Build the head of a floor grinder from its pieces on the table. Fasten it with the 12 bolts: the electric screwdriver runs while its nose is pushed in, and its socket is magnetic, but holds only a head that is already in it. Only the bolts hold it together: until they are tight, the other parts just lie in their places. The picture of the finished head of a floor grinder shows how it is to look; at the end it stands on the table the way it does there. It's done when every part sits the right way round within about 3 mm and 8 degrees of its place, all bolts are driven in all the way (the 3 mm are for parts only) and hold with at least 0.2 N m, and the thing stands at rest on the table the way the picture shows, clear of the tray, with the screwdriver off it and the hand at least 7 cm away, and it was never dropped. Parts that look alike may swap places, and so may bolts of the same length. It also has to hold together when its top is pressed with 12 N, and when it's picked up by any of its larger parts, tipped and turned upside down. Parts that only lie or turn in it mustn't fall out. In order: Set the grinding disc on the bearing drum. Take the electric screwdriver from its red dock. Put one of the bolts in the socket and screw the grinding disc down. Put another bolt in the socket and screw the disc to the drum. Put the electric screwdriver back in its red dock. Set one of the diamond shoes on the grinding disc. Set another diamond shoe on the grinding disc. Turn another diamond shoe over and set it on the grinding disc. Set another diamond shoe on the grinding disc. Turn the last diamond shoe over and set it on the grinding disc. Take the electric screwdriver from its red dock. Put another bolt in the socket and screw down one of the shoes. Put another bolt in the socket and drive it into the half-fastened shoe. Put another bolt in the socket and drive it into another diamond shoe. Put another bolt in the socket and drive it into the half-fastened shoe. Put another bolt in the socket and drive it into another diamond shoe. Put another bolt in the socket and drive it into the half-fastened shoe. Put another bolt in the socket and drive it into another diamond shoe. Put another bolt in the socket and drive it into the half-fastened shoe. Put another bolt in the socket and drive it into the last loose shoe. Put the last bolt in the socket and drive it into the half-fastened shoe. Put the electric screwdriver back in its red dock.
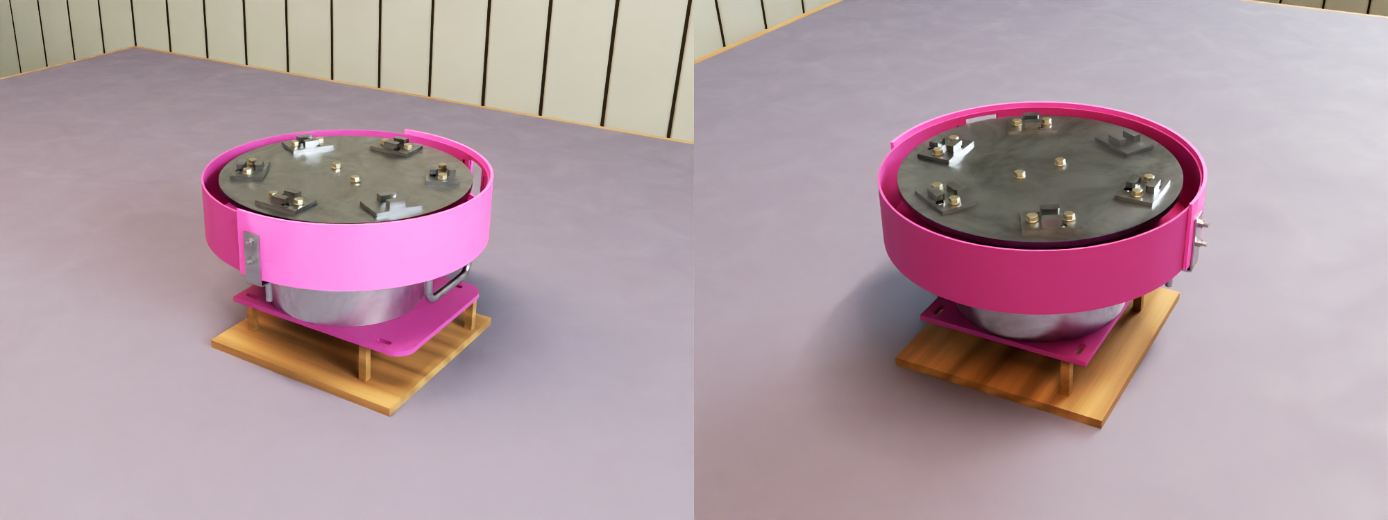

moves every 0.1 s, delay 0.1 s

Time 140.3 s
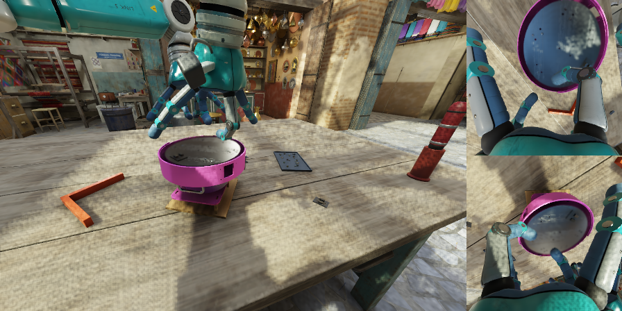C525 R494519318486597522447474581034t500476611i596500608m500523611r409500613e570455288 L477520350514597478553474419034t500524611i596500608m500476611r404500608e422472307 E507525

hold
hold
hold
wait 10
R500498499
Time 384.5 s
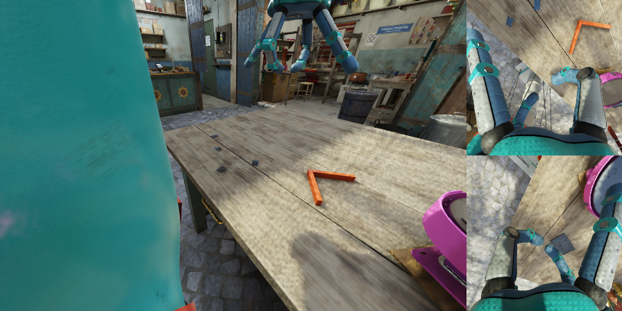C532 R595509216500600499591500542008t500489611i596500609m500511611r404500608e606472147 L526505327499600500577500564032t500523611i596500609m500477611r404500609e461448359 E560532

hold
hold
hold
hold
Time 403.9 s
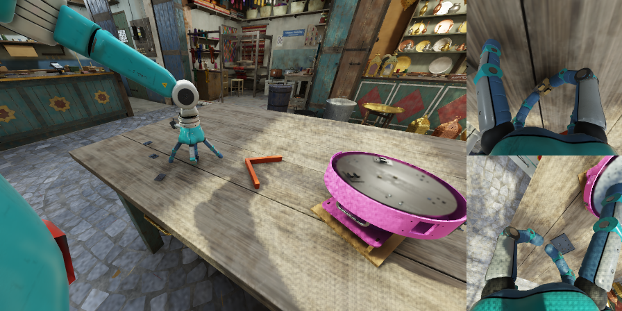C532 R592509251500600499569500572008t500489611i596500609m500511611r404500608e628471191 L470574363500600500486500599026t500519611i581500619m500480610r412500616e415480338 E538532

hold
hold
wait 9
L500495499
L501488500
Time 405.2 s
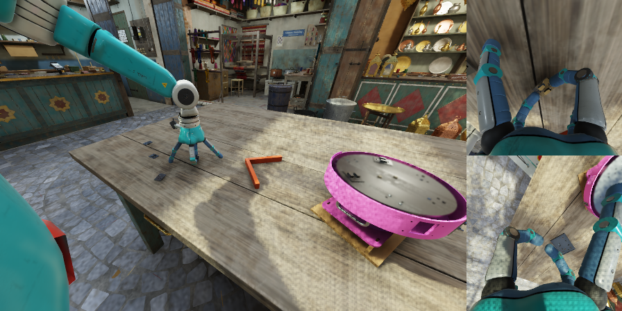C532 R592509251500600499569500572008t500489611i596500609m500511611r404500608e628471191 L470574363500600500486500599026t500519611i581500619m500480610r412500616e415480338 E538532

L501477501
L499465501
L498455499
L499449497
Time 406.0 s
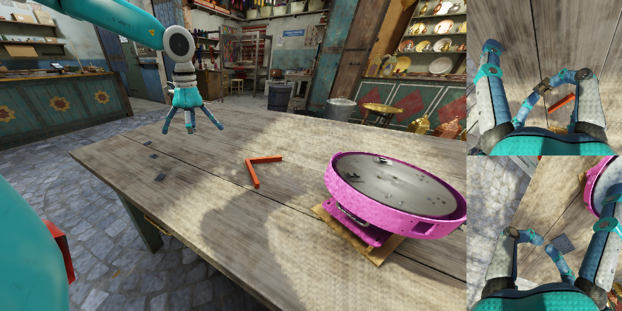C532 R592509251500600499569500572008t500489611i596500609m500511611r404500608e628471191 L472545361500600501489499599026t500519611i581500619m500480610r412500616e409465336 E538532

L541491480501515500500e529502511
L544495478501516500500
L544496476501517500500
L544496475502517500500
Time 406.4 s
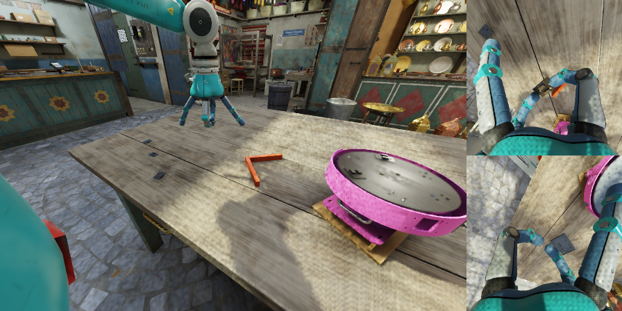C532 R592507251500600499569501572008t500489611i596500609m500511611r404500608e628470191 L489538353500600502510498599026t500519611i581500619m500480610r412500616e420464340 E538532

R499499499 L544499473502517500500
L546500473501517500500
L546500473501517500500
L547499473502517500500
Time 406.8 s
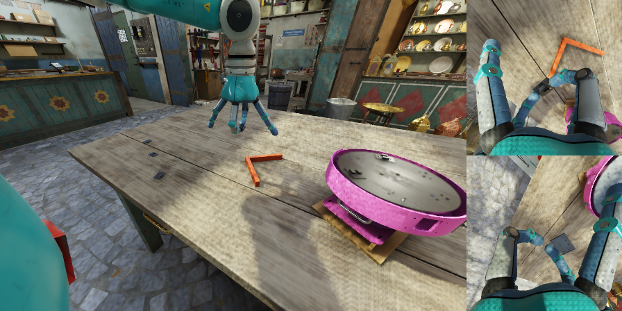C532 R592507251500600499569500572008t500489611i596500609m500511611r404500608e628470191 L509539342500600504536496593026t500519611i581500619m500480610r412500616e438468343 E538532

L548499474502517500500
L548498476502516500500
L548498477502516500500e550501488
L548498476502517501500
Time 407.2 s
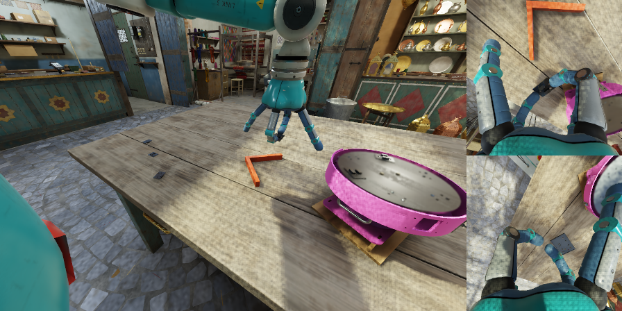C532 R592507251500600499569500572008t500489611i596500609m500511611r404500608e628470191 L530539331501600507559494581026t500519611i581500619m500480610r412500616e460471342 E538532

L547499473502517501500
L544500472502517500500
L541498475502516500500
L536498476502514500500
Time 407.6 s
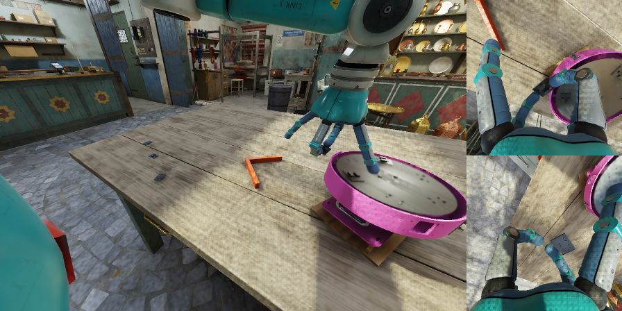C532 R592509251500600499569501572008t500489611i596500609m500511611r404500608e628471191 L553541318502600509579493560026t500519611i581500619m500480610r412500616e485474330 E538532

L528499480501511500500
L518500489501507500500
L509500495501504500500
L503499498
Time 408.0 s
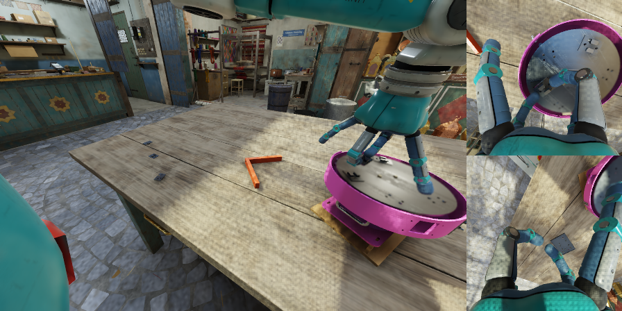C532 R592509251500600499569500572008t500489611i596500609m500511611r404500608e628471191 L564541311502599510587493549026t500519611i581500619m500480610r412500616e494474324 E538532

hold
hold
hold
hold
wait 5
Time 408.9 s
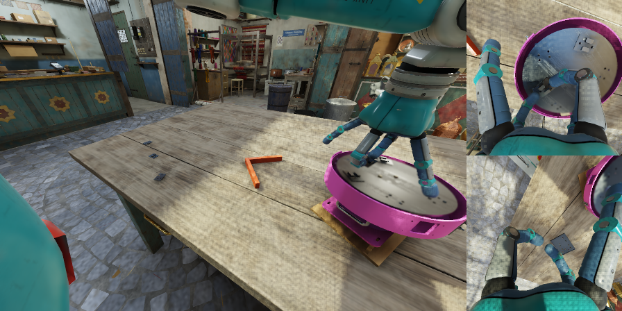C532 R592509251500600499569500572008t500489611i596500609m500511611r404500608e628471191 L565541311503599511588492547026t500519611i581500619m500480610r412500616e494475324 E538532

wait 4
L500498500499500500500
L501499504498501500500
L502500509496501499500
L503502516492501499500
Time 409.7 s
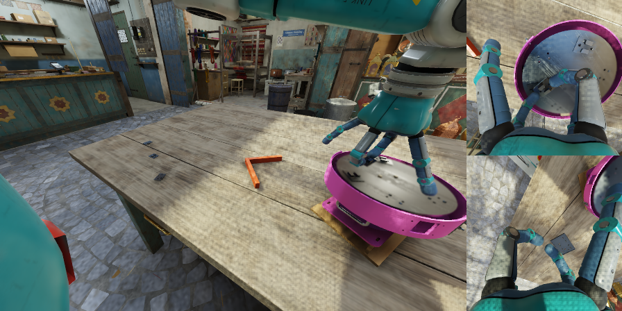C532 R592509251500600499569500572008t500489611i596500609m500511611r404500608e628471191 L565542312503600509588493547026t500519611i581500619m500480610r412500616e494475324 E538532

L503504521489501499500
L504507520490501499500
L504508514492501499500
L502505507
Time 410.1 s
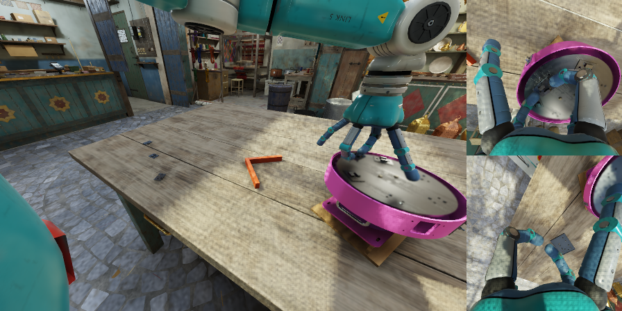C532 R592509251500600499569500572008t500489611i596500609m500511611r404500608e628471191 L567545320504600494589499546026t500519611i581500619m500480610r412500616e493479324 E538532

L500502502m500505498
L500501500500500500500
hold
Lt500497499
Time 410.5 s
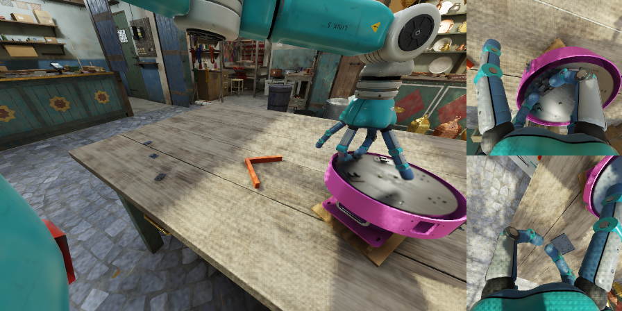C532 R592508251500600499569500572008t500489611i596500609m500511611r404500608e628471191 L568547322504600491589500546026t500519611i581500619m500480611r412500616e494481323 E538532

hold
hold
L499498499
L499499499
L499500499
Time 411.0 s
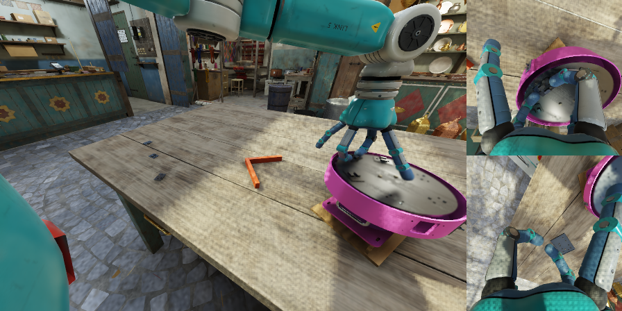C532 R592509251500600499569500572008t500489611i596500609m500511611r404500608e628471191 L568547322504600491589500546026t500519611i581500619m500480611r412500616e494481323 E538532

L499501499
L499501498
L500501499
L500500499
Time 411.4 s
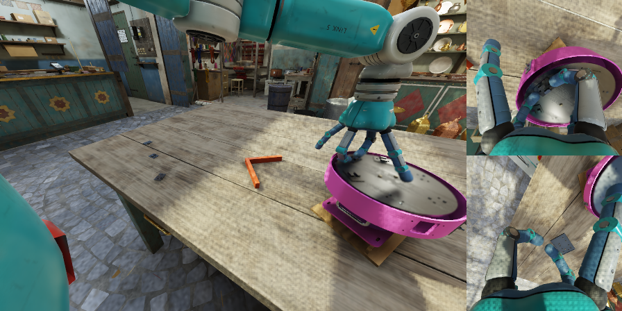C532 R592509251500600499569500572008t500489611i596500609m500511611r404500608e628471191 L568547321504600491589500546026t500519611i581500619m500480611r412500616e494482323 E538532

L499500499
hold
L499499500
hold
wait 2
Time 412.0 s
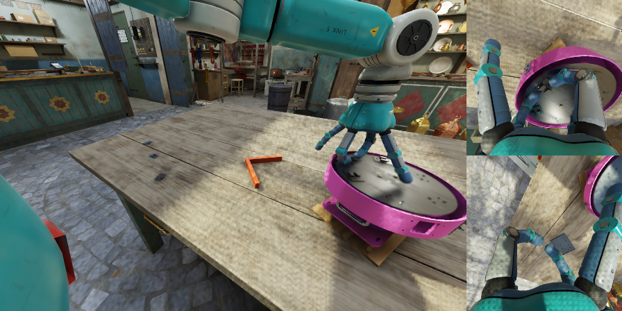C532 R592509251500600499569500572008t500489611i596500609m500511611r404500608e628471191 L568548321504600491589500546025t500519611i581500619m500481611r412500616e494482323 E538532

hold
L499498499t500498499m500504499
Lt500499500m500501500
Lt500501500m500499500
Lt500502500m500497500
Lt500503500
Lt500502500
hold
L500497499t500501500
L500495499
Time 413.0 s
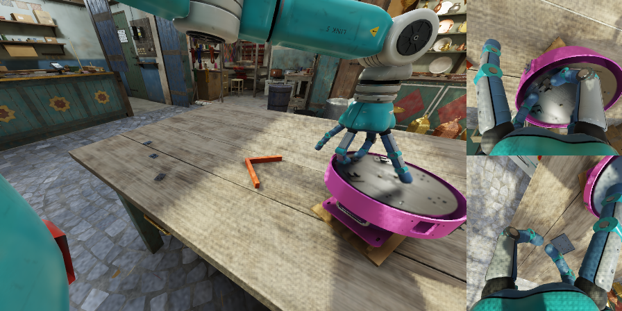C532 R592509251500600499569500572008t500489611i596500609m500511611r404500608e628471191 L568548321504600491589500546030t500521611i581500619m500478611r412500616e494482323 E538532

L499491498501500500500i504500498r498500498
L497489495502500500500i509500494r495500496
L496490490504500501500i511500492
L496491485506500501500i510500493r493500495
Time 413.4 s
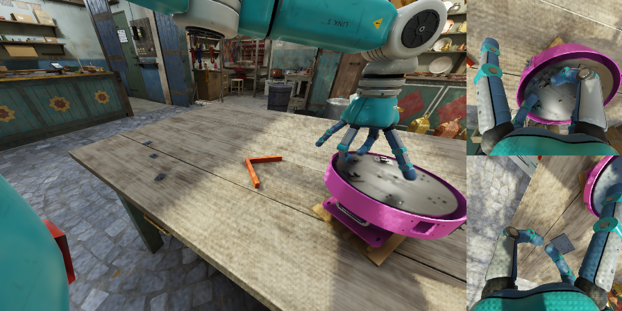C532 R592509251500600499569501572008t500489611i596500609m500511611r404500608e628471191 L567545320504600493589500546031t500522611i585500617m500478611r411500615e493480324 E538532

L496492481507500501500i507500494r495500496
L495493480508500501500
L495495483506500501500i502500498r498500498
L496496489504500501500i502500498
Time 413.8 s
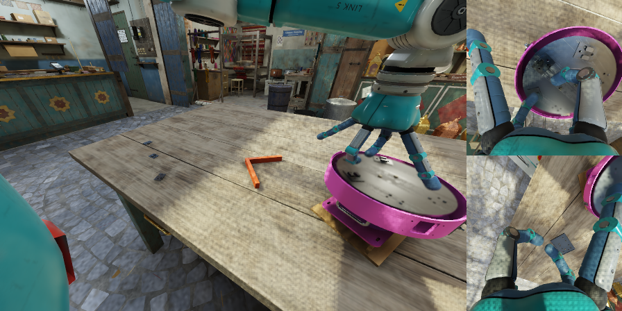C532 R592508251500600499569500572008t500489611i596500609m500511611r404500608e628471191 L565542313503600503589496545031t500522611i594500611m500478611r405500610e493476324 E538532

L498497494i502500498
Li502500498r498500498
hold
Li502500498
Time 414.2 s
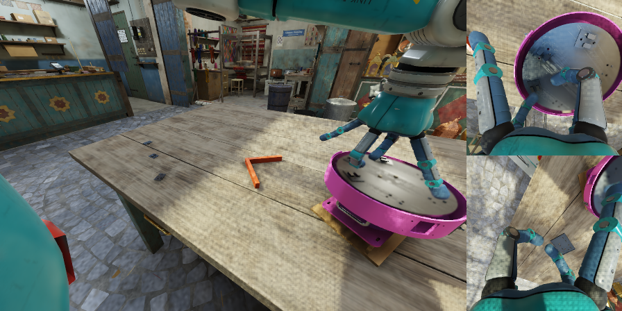C532 R592509251500600499569500572008t500489611i596500609m500511611r404500608e628471191 L565542310502600507589495545031t500522611i592500612m500478611r406500610e494475324 E538532

hold
Li502500498
Li502500498
hold
hold
Li504500497
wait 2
Li503500497
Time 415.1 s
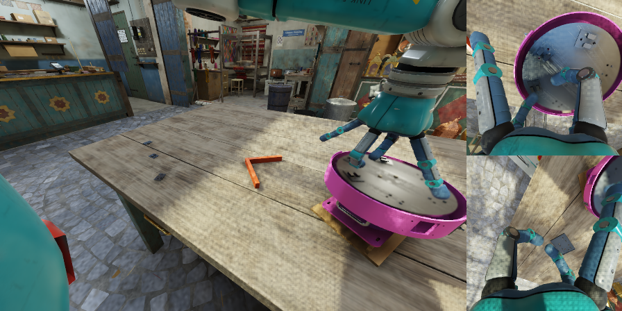C532 R592509251500600499569500572008t500489611i596500609m500511611r404500608e628471191 L565542310502600507589495545031t500522611i592500612m500478611r405500610e494475324 E538532

Li503500497
Li503500497
Li502500498
hold
hold
Li502500498
Li504500496
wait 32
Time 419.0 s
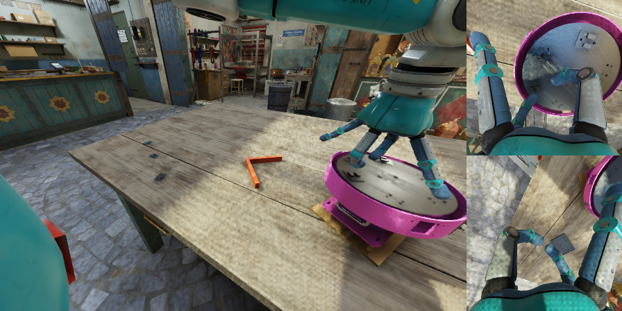C532 R592509251500600499569500572008t500489611i596500609m500511611r404500608e628471191 L565542310502600507589495545031t500522611i592500612m500478611r405500610e494475324 E538532

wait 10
L497495500
L492492501
L480492503
L467495504
L456501506501500500500
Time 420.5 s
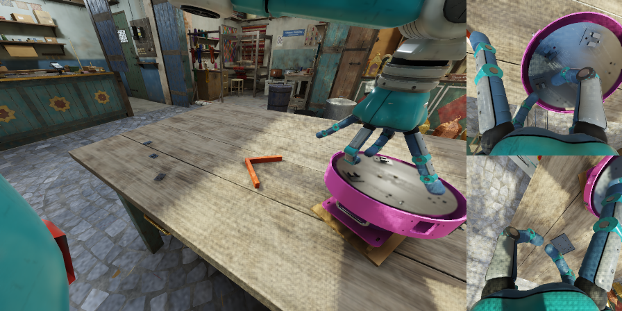C532 R592509251500600499569501572008t500489611i596500609m500511611r404500608e628471191 L560540311502600507589495545031t500522611i592500612m500478611r405500610e490474327 E538532

L449506507
L447506507501500500500
L448505506
L448505505
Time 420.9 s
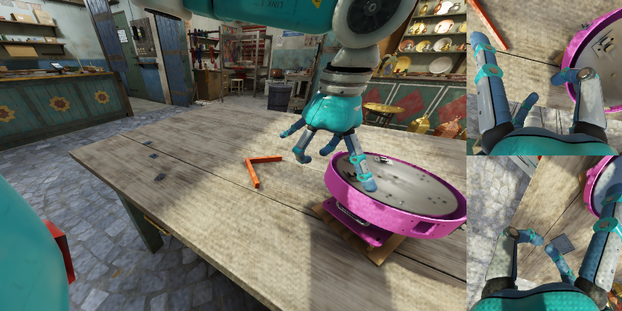C532 R592509251500600499569501572008t500489611i596500609m500511611r404500608e628471191 L539542315503600509589494545031t500522611i592500612m500478611r405500610e472473337 E538532

L447507505501500500500
L446507505
L445506504t500501500m500499500
L446506503501500500500e451494502
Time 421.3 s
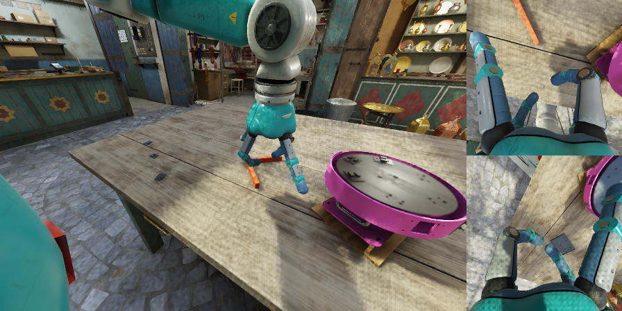C532 R592509251500600499569501572008t500489611i596500609m500511611r404500608e628471191 L516546317503599510589493545031t500522611i592500612m500478611r405500610e451472343 E538532

L447508504
L447507505
L446506507
L447507506501500500500
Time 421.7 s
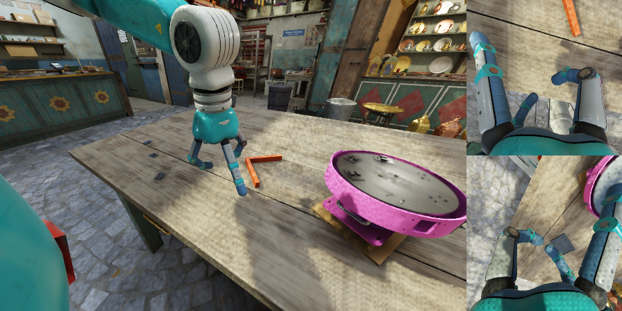C532 R592508251500600499569501572008t500489611i596500609m500511611r404500608e628471191 L492549319503599511589492545033t500523611i592500612m500477611r405500610e429470342 E538532

L448508505e451487482
L448507507501500500500
L447506509
L447507509501500500500
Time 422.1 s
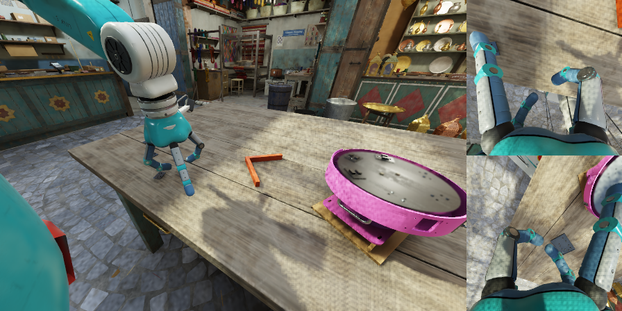C532 R592507251500600499569501572008t500489611i596500609m500511611r404500608e628471191 L469552323503599512589491545033t500523611i592500612m500477611r405500610e406463334 E538532

L449509508e465481472
L455516507501500500500
L465524506
L478531503
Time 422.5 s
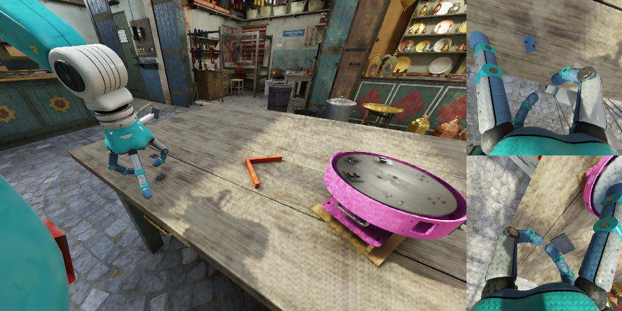C532 R592509251500600499569500572008t500489611i596500609m500511611r404500608e628471191 L447559327504599513589491545033t500523611i592500612m500477611r405500610e390458323 E538532

L491533502
L497528500
L498518498
L499508498
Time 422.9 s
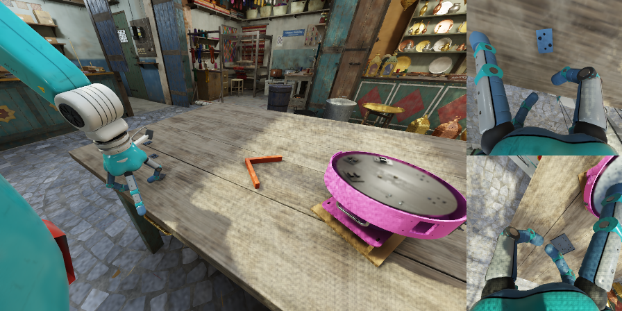C532 R592509251500600499569501572008t500489611i596500609m500511611r404500608e628471191 L441573328504599513589491545033t500523611i592500612m500477611r405500610e391465324 E538532

hold
hold
hold
hold
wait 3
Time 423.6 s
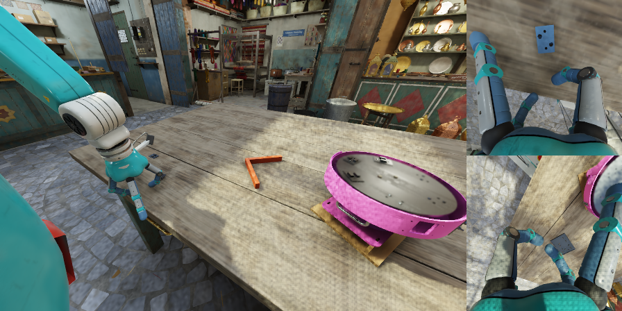C532 R592509251500600499569500572008t500489611i596500609m500511611r404500608e628471191 L441575327504599513589491545033t500523611i592500612m500477611r405500610e392467325 E538532

hold
hold
hold
hold
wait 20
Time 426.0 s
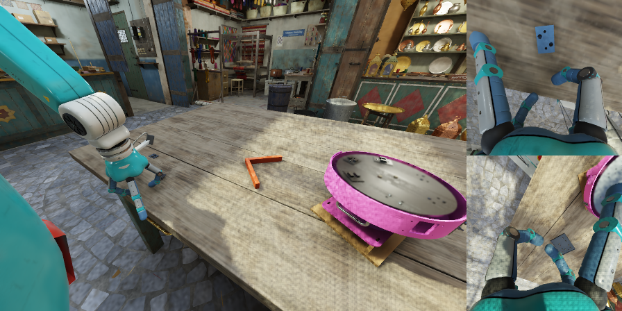C532 R592509251500600499569500572008t500489611i596500609m500511611r404500608e628471191 L441575327504599513589491545033t500523611i592500612m500477611r405500610e392467325 E538532

hold
hold
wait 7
Lt500499500r499500499
L501498502500503500500i503500497r498500498
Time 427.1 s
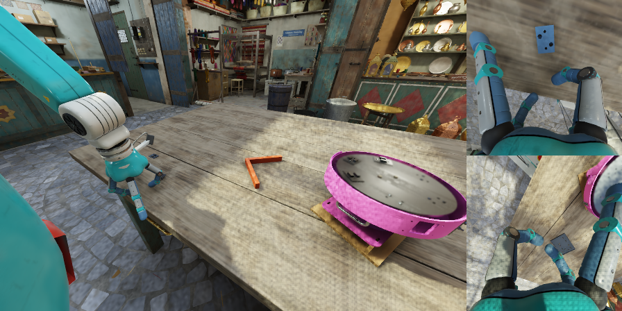C532 R592509251500600499569500572008t500489611i596500609m500511611r404500608e628471191 L441575327504599513589491545033t500523611i592500612m500477611r405500610e392467325 E538532

L502498506499509501500i504500496r499500499
L504499513497519503500t500499499m500502499
L508499522495530505500t500497499i502500498m500505498r501500501e515497511
L510499527494534505500i499500500r503500502
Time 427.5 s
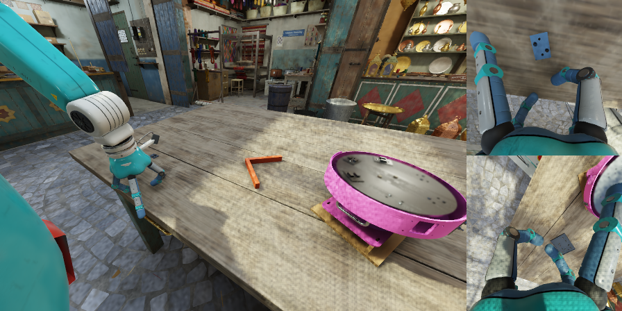C532 R592509251500600499569500572008t500489611i596500609m500511611r404500608e628471191 L442575330503599511595494531032t500522611i592500612m500477611r405500610e393467326 E538532

L509500527494533503500i498500501r504500503
L506501519496526502500t500498500r504500503
L503499511498516501500i501500500m500502500r505500504
L501499504499508500500t500498500i501500499m500502500r506500504
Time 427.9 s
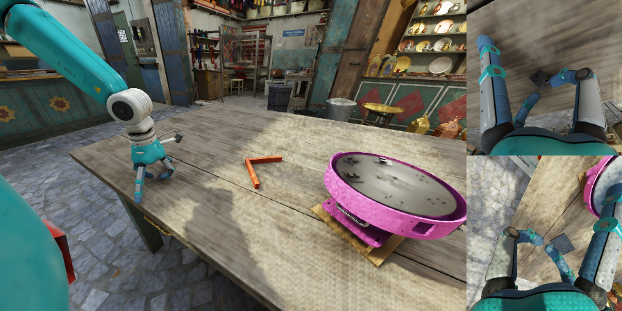C532 R592509251500600499569500572008t500489611i596500609m500511611r404500608e628472191 L446576341501600502599500485025t500519610i587500616m500482609r409500613e400467331 E538532

L500499501m500503500
Lt500498499i499500500r503500502
Lt500501501i508500493m500498502r490500492
Li509500493m500497502
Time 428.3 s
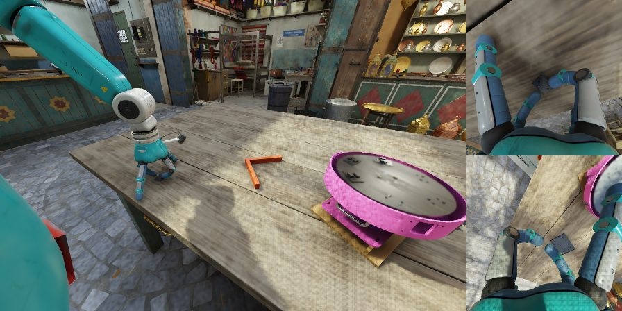C532 R592509251500600499569500572008t500489611i596500609m500511611r404500608e628472191 L446576342501600500598500478020t500517610i587500616m500484609r415500617e401467332 E538532

Lr490500492
Lr495500496
hold
L500499500
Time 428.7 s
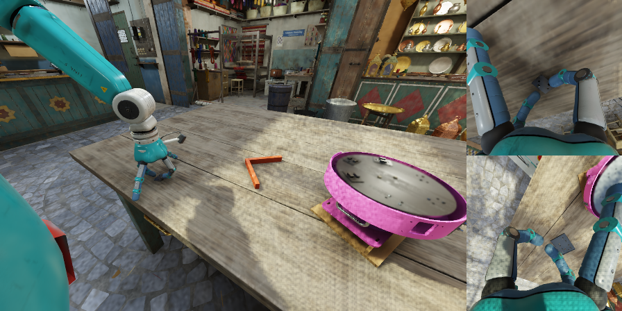C532 R592509251500600499569500572008t500489611i596500609m500511611r404500608e628472191 L446576342501600501598500478024t500519611i596500608m500481611r404500608e401467332 E538532

L500501500
L500502500
L500502500
L500501500
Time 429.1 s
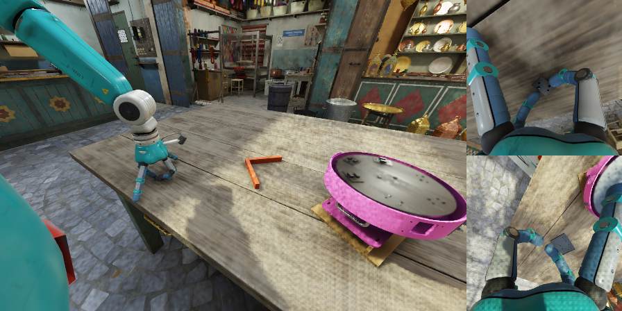C532 R592509251500600499569500572008t500489611i596500609m500511611r404500608e628472191 L446578342501600501598500478024t500519611i596500608m500481611r403500608e401467332 E538532

hold
hold
Lt500497500m500503500
Lt500495500m500505500
hold
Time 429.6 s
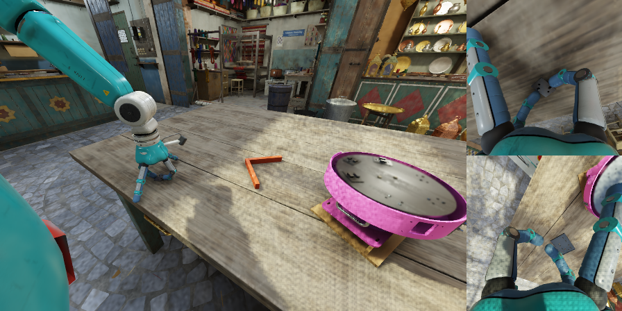C532 R592509251500600499569500572008t500489611i596500609m500511611r404500608e628472191 L446578342501600501598500478022t500517611i596500608m500482611r404500608e402468332 E538532

Lt500496500m500505500
Lt500499499m500502498r501500501
Lt500498497i497500503m500505496r504500503
Li495500504r505500504
Lt500497498i494500505m500506497r505500504
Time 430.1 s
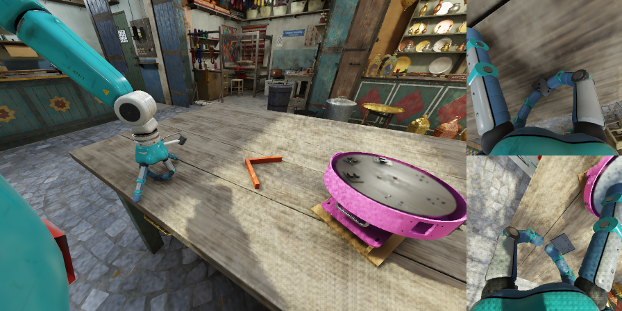C532 R592509251500600499569500572008t500489611i596500609m500511611r404500608e628472191 L446578342501600501598500478017t500515611i596500609m500485611r404500609e402468332 E538532

Li495500504m500505498r505500504
Li495500504r505500504
Li495500504r505500504
Lr505500504
